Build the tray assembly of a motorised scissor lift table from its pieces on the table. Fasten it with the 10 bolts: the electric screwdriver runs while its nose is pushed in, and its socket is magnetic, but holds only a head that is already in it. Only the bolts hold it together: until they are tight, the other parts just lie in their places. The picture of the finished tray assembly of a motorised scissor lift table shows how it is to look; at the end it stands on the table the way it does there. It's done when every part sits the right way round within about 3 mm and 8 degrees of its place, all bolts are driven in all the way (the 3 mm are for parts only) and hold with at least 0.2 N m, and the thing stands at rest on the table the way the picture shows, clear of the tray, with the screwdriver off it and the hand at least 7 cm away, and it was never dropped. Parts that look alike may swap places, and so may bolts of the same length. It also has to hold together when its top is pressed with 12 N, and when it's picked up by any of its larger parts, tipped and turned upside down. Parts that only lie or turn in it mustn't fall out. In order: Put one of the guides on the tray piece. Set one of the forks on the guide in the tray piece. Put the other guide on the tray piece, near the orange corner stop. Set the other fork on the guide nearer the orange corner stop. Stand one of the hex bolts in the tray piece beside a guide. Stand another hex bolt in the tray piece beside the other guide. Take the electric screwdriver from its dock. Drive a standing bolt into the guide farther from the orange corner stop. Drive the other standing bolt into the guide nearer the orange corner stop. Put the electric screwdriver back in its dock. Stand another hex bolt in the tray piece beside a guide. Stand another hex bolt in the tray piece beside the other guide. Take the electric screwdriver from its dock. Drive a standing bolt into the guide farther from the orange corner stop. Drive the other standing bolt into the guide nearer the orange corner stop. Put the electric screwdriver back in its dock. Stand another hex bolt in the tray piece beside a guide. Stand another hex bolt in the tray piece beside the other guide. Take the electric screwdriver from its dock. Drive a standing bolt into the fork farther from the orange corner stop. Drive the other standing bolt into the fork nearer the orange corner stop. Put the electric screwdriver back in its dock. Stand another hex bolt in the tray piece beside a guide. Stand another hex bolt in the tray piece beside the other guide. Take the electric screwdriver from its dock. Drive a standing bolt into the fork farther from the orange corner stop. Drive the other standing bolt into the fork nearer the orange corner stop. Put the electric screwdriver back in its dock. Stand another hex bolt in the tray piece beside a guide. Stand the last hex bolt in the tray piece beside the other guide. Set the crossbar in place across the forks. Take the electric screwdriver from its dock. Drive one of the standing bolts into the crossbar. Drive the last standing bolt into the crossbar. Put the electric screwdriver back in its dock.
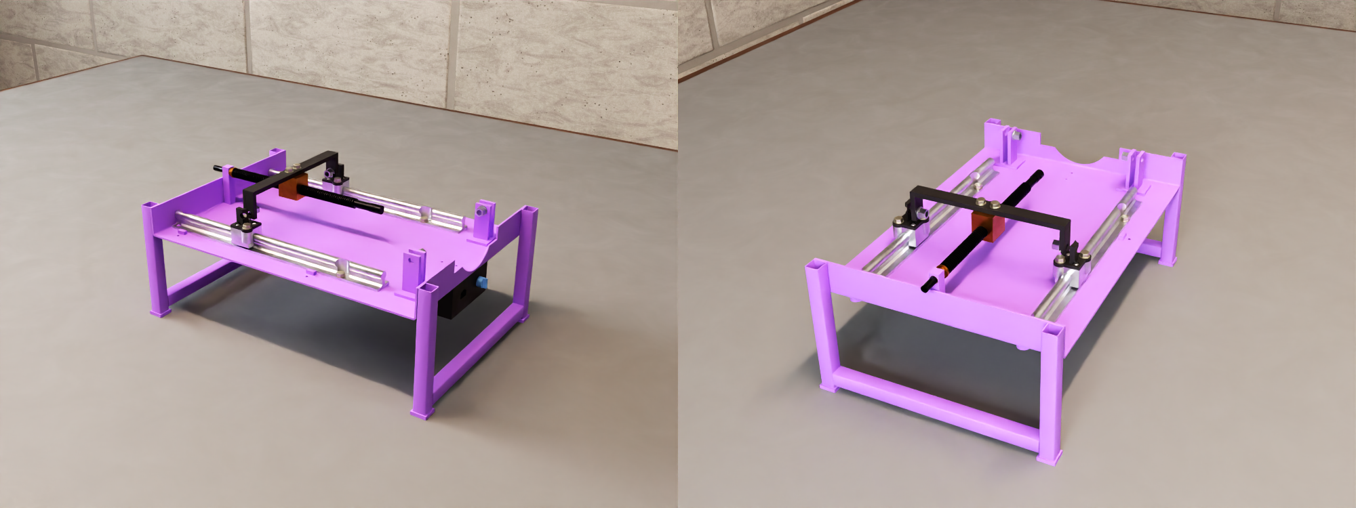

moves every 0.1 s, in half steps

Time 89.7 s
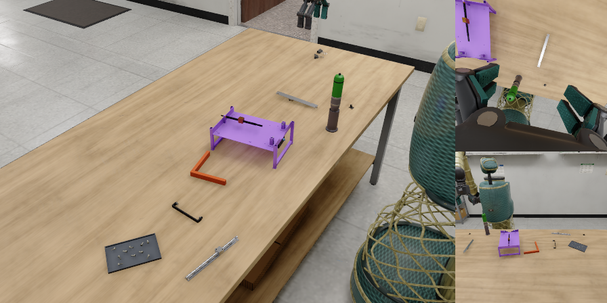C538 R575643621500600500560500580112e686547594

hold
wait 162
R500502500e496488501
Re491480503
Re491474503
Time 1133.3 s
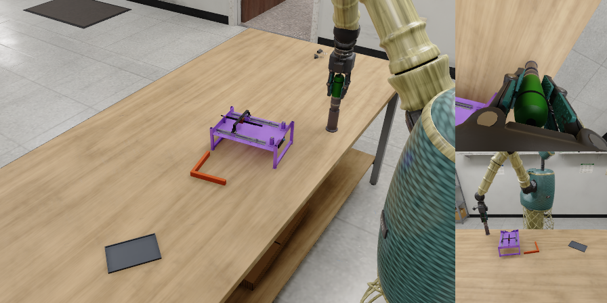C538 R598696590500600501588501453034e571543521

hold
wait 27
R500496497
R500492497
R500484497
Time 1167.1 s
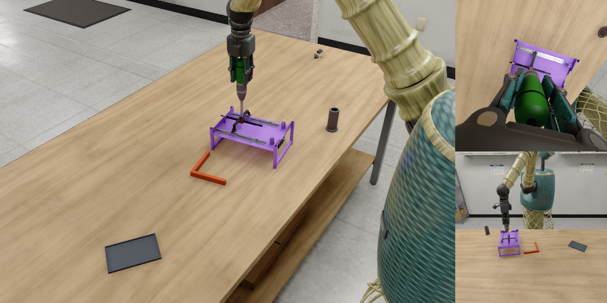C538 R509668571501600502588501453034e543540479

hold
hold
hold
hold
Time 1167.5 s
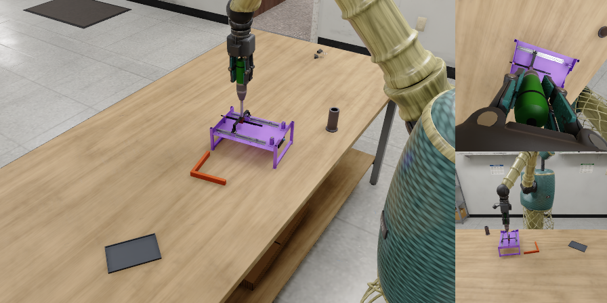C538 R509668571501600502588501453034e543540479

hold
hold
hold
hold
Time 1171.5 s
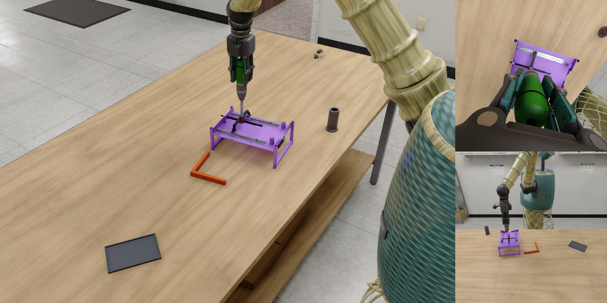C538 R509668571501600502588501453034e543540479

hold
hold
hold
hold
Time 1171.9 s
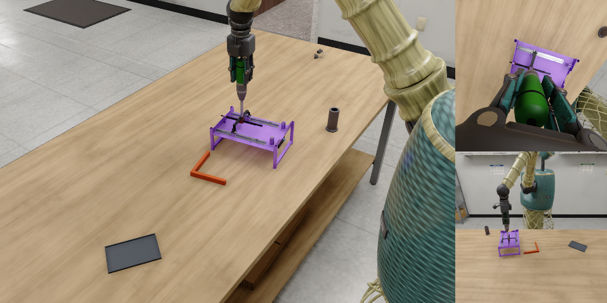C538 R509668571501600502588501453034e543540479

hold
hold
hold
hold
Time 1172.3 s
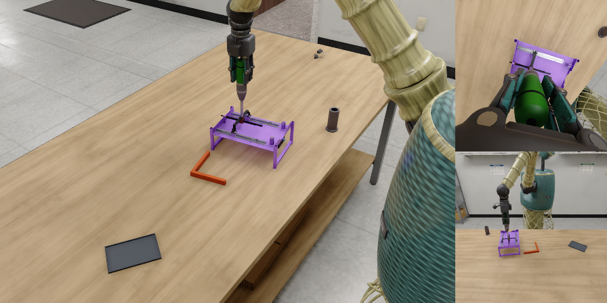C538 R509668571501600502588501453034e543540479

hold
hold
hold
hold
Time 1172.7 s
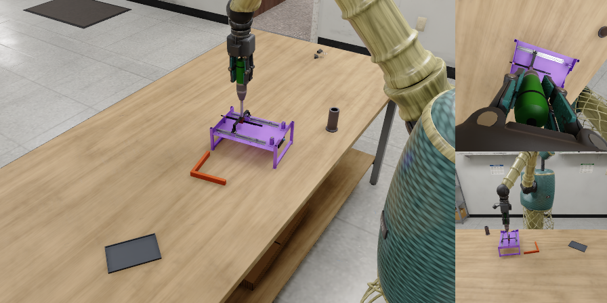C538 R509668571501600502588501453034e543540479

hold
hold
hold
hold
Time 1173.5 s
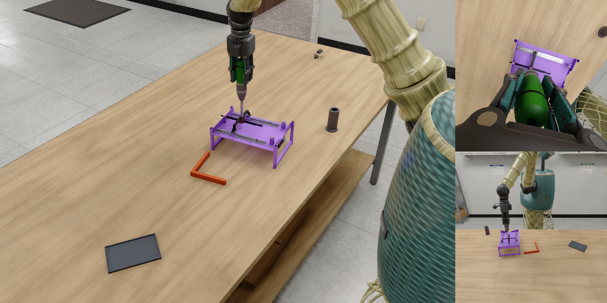C538 R509668571501600502588501453034e543540479

R500500500
R500494497
R501486496
R504476493
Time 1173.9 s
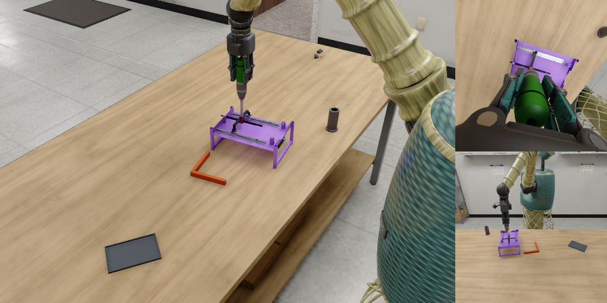C538 R509667571500600503588501453034e543539478

R509456489
R514444483
R517440478
R520442469
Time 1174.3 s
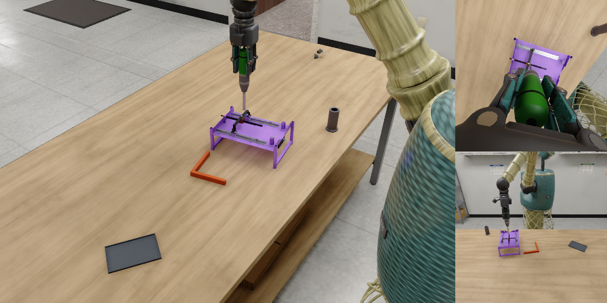C538 R512657568500600502588501453034e548534472

R529446464
R538454458
R542468454
R543484453
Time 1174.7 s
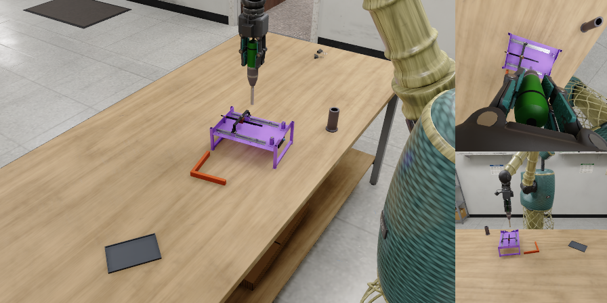C538 R520648559500600502588501453034e556528462

R543508450
R541528450
R536542454
R531548460
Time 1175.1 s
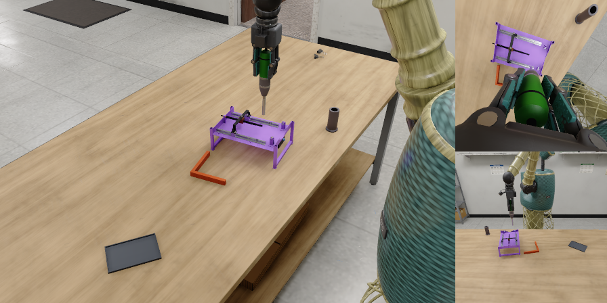C538 R527652549500600502588501453034e560525455

R525552468
R520550478
R516544482
R512534486e486508508
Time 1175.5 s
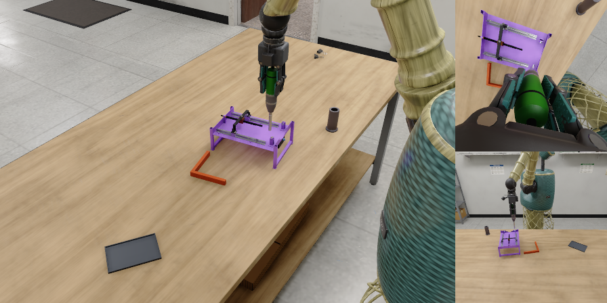C538 R533664543500600502588501453034e560525458

R507522490
R503512494
hold
hold
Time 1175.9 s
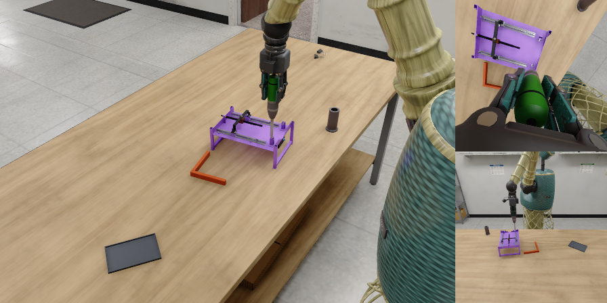C538 R534669541500600502588501453034e558526459

hold
hold
hold
hold
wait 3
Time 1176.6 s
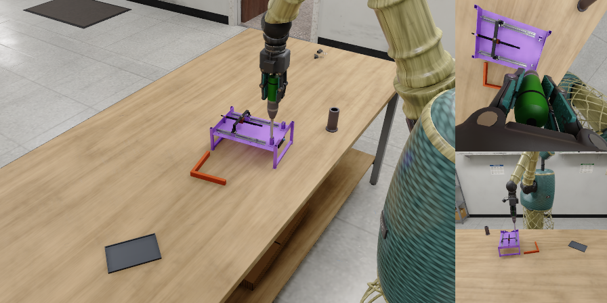C538 R534669541500600502588501453034e558526459

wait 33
R501498499
R503500497
R503504497
R501504499
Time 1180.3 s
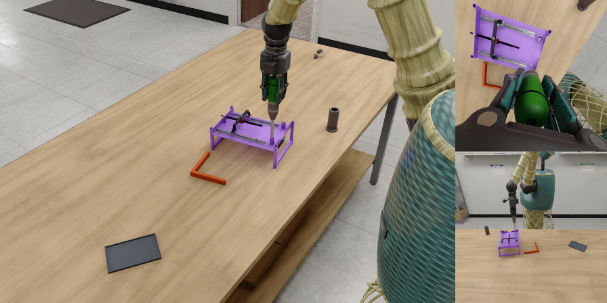C538 R534670541500600502588501453034e558526460

R500504500
R501506499
R501506499
R500506500
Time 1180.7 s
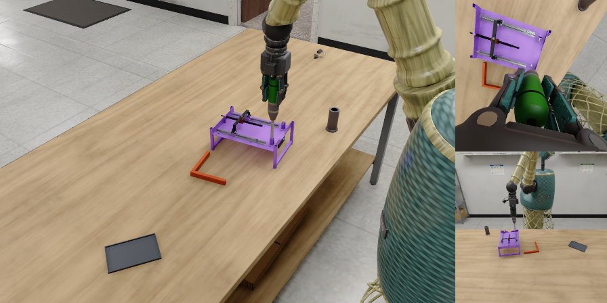C538 R534671541500600502588501453034e558526460

R500506500
hold
hold
hold
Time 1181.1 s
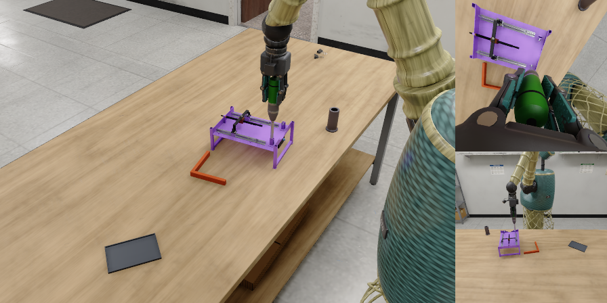C538 R534671541500600502588501453034e557527461

hold
hold
hold
hold
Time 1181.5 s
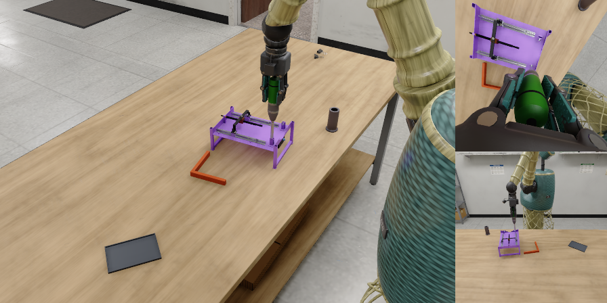C538 R534671541500600502588501453034e557527461

hold
hold
hold
hold
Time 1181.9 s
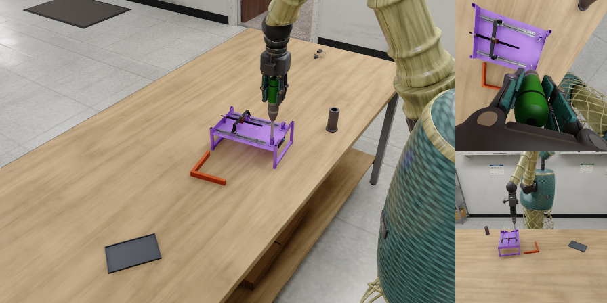C538 R534671541500600502588501453034e557527461

R501502499
R501498499
R501492499
R500484500
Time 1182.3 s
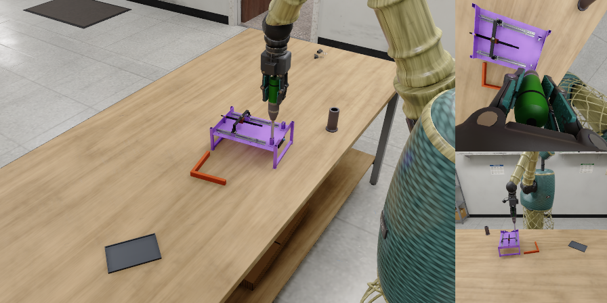C538 R535670541500600502588501453034e558526460

R496474504
R491460508
R487454512
R478450521
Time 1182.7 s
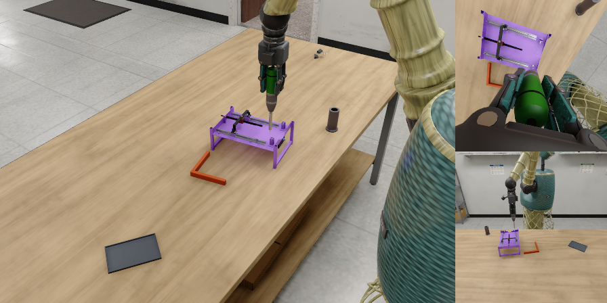C538 R532662544500600502588501453034e559525457

R468450530503500500500
R460456539
R455466546
R451480553500500500500
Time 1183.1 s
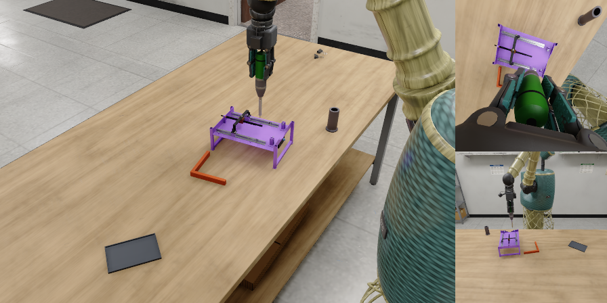C538 R523654553500600502588501453034e556527458

R449494557
R449512554
R452524546
R460528536
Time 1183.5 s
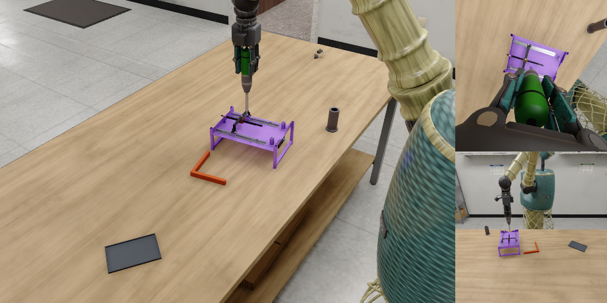C538 R512657565501600502588500453034e548533468

R468526528
R480524519
R488520511
R496512504
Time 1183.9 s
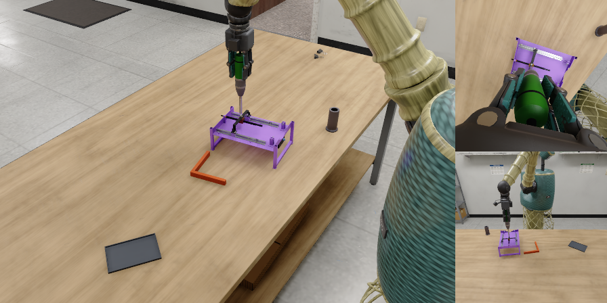C538 R508663569501600502588500453034e544538475

R499504499
hold
hold
hold
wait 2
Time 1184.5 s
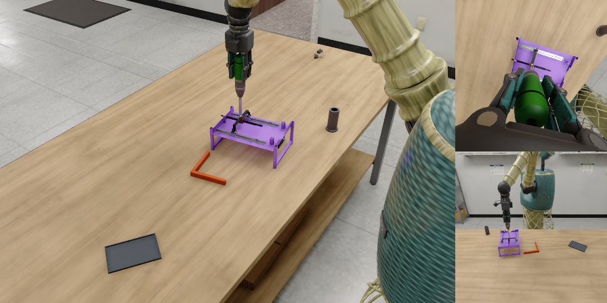C538 R508664569500600502588501453034e544538475

hold
hold
hold
hold
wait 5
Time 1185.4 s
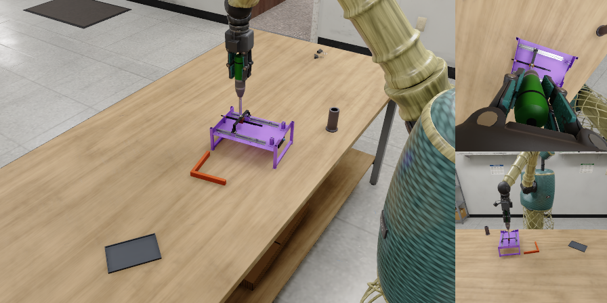C538 R508664569500600502588501453034e544538475

hold
hold
hold
hold
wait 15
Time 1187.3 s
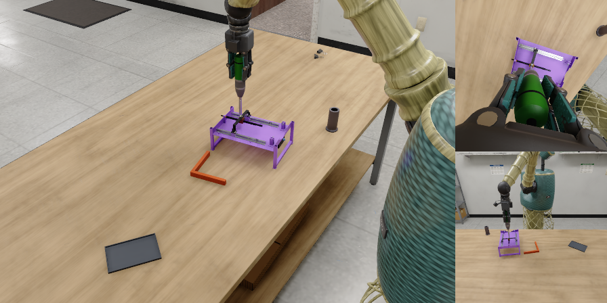C538 R508664569500600502588501453034e544538475

hold
hold
R500500497
R500504497
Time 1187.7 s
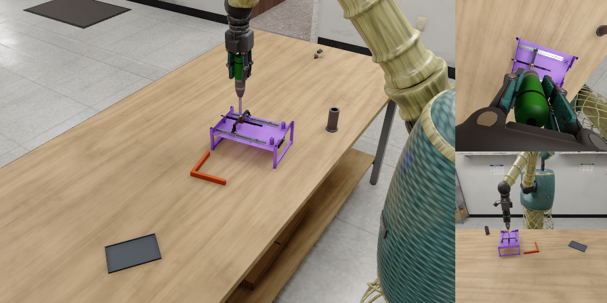C538 R508664569500600502588501453034e543538475

R500506497
R501506499
R501504499
R500502497
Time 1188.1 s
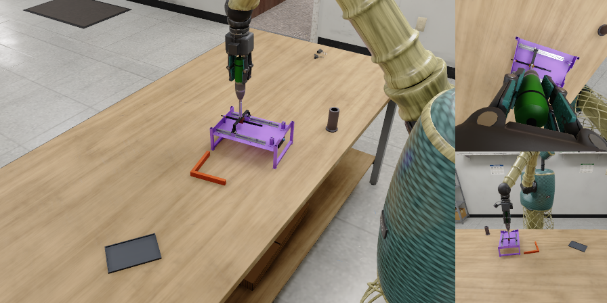C538 R508666569500600502588501453034e543539476

R501496499
R500496497
hold
hold
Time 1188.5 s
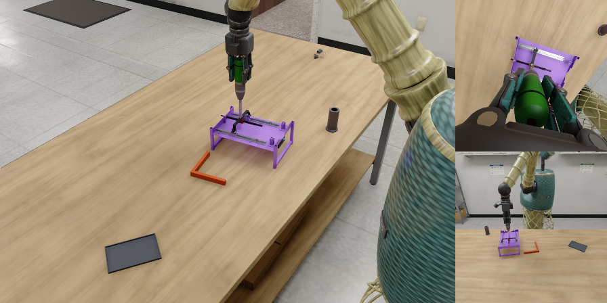C538 R508666569501600502588501453034e543539476

hold
hold
hold
hold
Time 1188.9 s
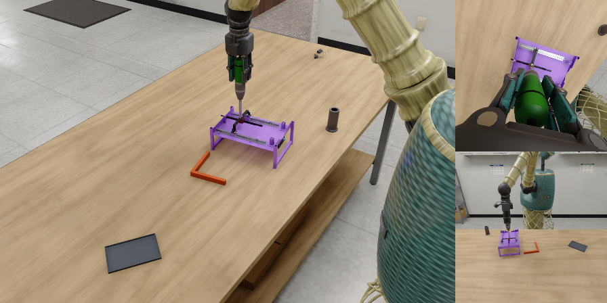C538 R508666569500600502588501453034e543539476

hold
R501498499
R501502499
R500504497
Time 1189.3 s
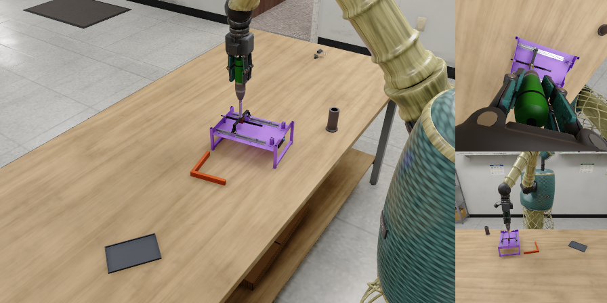C538 R508666569501600502588501453034e543539476

R499506499
hold
R500504500
R501506499
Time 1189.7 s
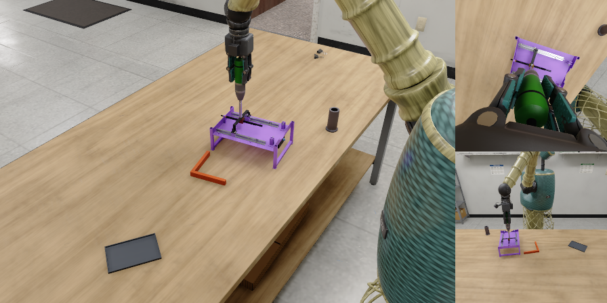C538 R508667569501600503588500453034e542539476

hold
hold
hold
hold
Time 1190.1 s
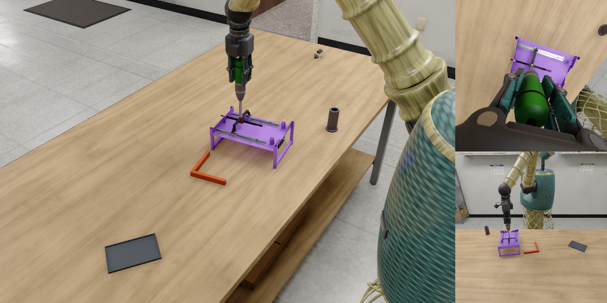C538 R508667568501600503588501453034e543539476

R500506500
hold
hold
hold
